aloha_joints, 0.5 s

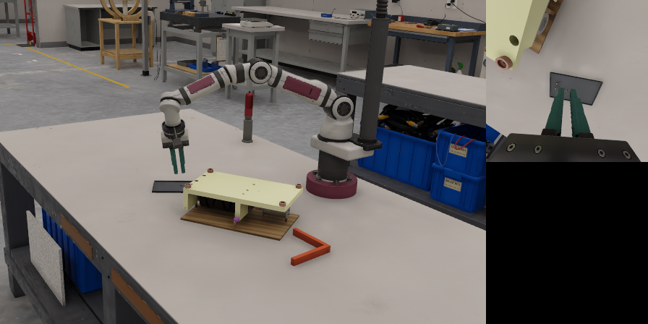R joints 19 62 53 -42 89 78, 458 -227 84, -23 -19 -95, 87 -48 -12, 11. Camera 1306 1280 699, -56 -77 -32, -81 58 4
[0.337, 1.074, 0.932, -0.727, 1.550, 1.358, 0.14]

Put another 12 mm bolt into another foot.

[0.414, 1.040, 1.014, -0.590, 1.419, 1.683, 0.14]
